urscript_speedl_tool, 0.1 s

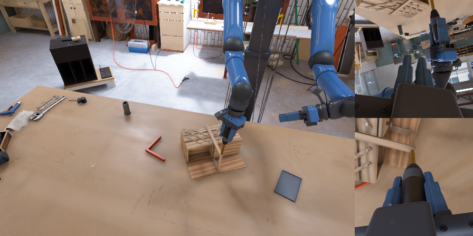R 209 688 648, -15 98 -11, 64 1 -77, 33. L 427 589 656, -84 47 28, -48 -40 -78, 10. Base. Camera 948, -1 67 75, 100 1 0

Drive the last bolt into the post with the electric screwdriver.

speedl(in_tool([0.001, 0.000, 0.005, 0.00, 0.00, 0.00]), a=5) # right
rq_move(255) # right
speedl(in_tool([0.000, 0.000, 0.000, 0.00, 0.00, 0.00]), a=5) # left
rq_move(228) # left
set_base([0.000, 0.000, 0.00])
